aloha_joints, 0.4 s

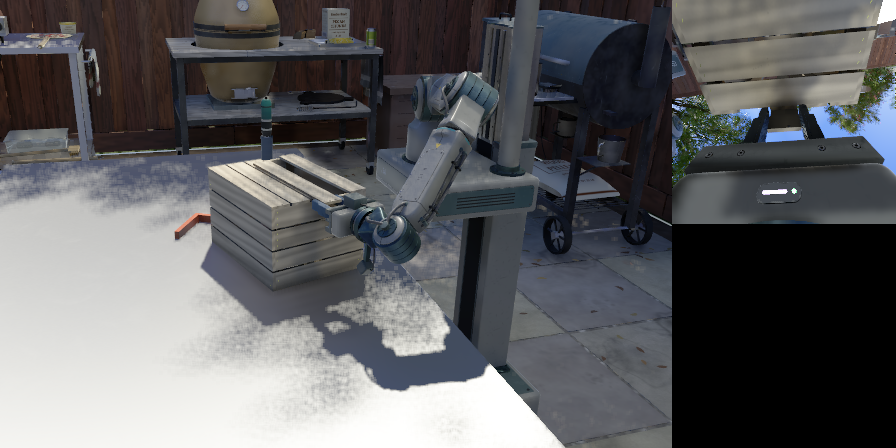R joints -76 75 -34 68 -35 103 131, 457 324 185, 28 -96 0, 96 28 -1, 42. Torso joints 529. Base. Camera 855 1555 662, -30 -88 -37, -95 31 2
[-1.323, 1.301, -0.589, 1.181, -0.610, 1.805, 2.280, 0.38, 0.529, 0.000, 0.000, 0.000]

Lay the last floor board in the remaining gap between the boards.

[-1.324, 1.223, -0.576, 1.223, -0.657, 1.822, 2.122, 0.29, 0.529, 0.000, 0.000, 0.000]
